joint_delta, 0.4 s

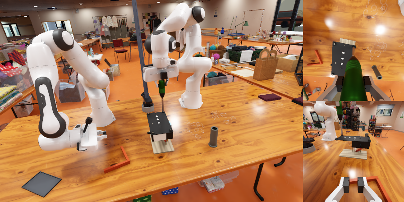R joints -51 26 27 140 54 82 20, 432 -323 139, -8 99 -14, 100 8 0, 14. L joints 23 -26 28 144 13 59 46, 313 35 318, 0 0 -100, -9 100 0, 35. Camera 1190 -217 651, -88 19 -43, 24 97 -7

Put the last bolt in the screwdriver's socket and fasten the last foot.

L500504502505501491500490
